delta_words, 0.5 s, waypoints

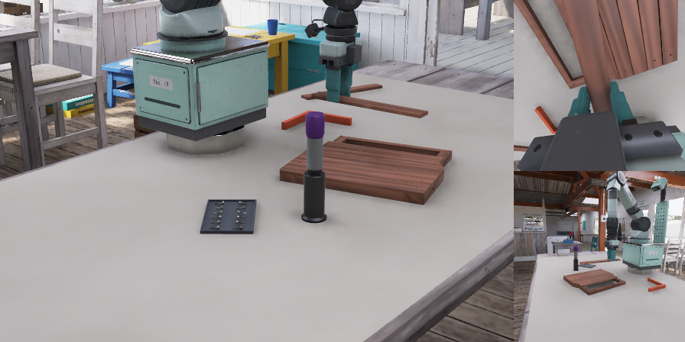R 175 435 1671, -1 100 1, -62 0 -78, 34. Camera 583, -1 34 94, 100 1 0

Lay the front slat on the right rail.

R right 52 down 80 away 56 ccw 9 tipright 1 close 34
